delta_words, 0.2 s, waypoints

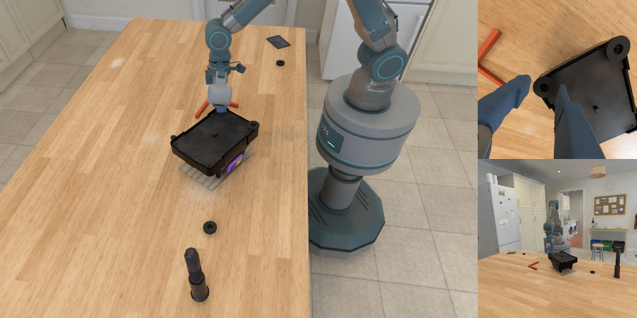R -58 708 869, 0 100 -8, 11 -8 -99, 47. Base. Camera 858, 0 74 67, 100 0 0

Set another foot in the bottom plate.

R right 9 up 16 away 26 cw 1
